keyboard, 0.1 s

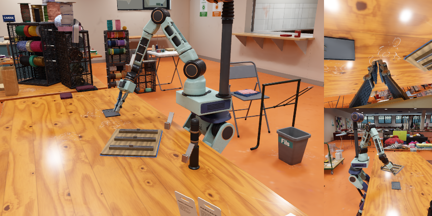R -284 546 1661, -38 83 -41, 73 0 -68, 6. Base. Camera 620, -1 31 95, 100 2 0

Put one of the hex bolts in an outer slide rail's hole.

> d3 r1 s14 i3 q2 l2 x1
